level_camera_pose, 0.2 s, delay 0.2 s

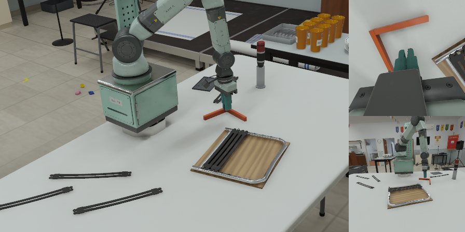R 149 938 1797, 4 100 3, 51 1 -86, 6. Camera 1006, -4 47 88, 100 8 0
R537735699504600503551501414006

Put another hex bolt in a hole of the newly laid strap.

R534735680494600500509501400003
